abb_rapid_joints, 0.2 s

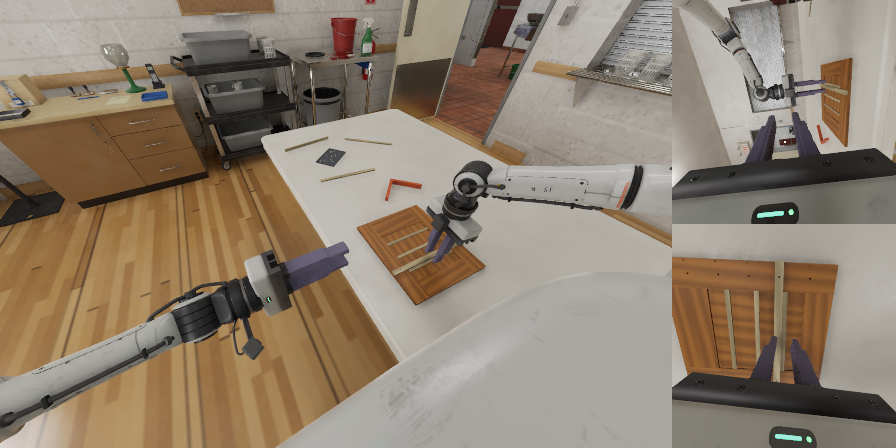R joints 69 87 -91 106 -98 69 -62, 353 -472 50, 0 0 -100, -99 13 0, 26. L joints 62 28 -97 102 20 17 -50, 369 -169 217, 0 -100 -1, -1 1 -100, 30. Torso joints 367. Base. Head -28 46. Camera 141 -38 578, 61 -33 -72, -47 -88 0
T_ROB_R: MoveAbsJ [68.8,87.1,-91.0,106.0,-97.6,68.8,-62.2], vmax, fine, tool0;
T_ROB_R: g_MoveTo 26.4;
T_ROB_L: MoveAbsJ [62.0,28.1,-97.0,102.4,20.1,16.7,-49.9], vmax, fine, tool0;
T_ROB_L: g_MoveTo 30.1;
Set_torso [367.5];
Set_base [0.0,0.0,0.0];
Set_head [-28.0,46.0];

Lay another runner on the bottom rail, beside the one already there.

T_ROB_R: MoveAbsJ [68.2,92.6,-90.5,108.4,-96.6,68.4,-53.9], vmax, fine, tool0;
T_ROB_R: g_MoveTo 36.4;
T_ROB_L: MoveAbsJ [62.0,28.1,-97.0,102.4,20.1,16.6,-49.9], vmax, fine, tool0;
Set_base [0.2,0.0,0.0];
